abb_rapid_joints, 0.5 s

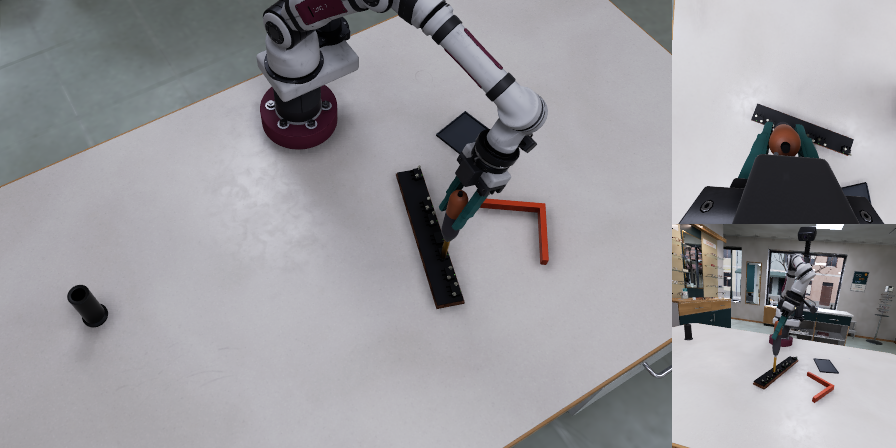R joints -17 40 72 -46 90 90, 461 60 191, -2 -34 -94, -100 6 1, 32. Camera 888 -409 1184, -44 25 -86, 50 86 -1
MoveAbsJ [-17.1,40.4,71.9,-46.0,90.0,89.6], vmax, fine, tool0;
g_MoveTo 31.8;

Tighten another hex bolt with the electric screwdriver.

MoveAbsJ [-17.1,40.5,72.9,-45.6,88.6,90.6], vmax, fine, tool0;
g_MoveTo 0.2;
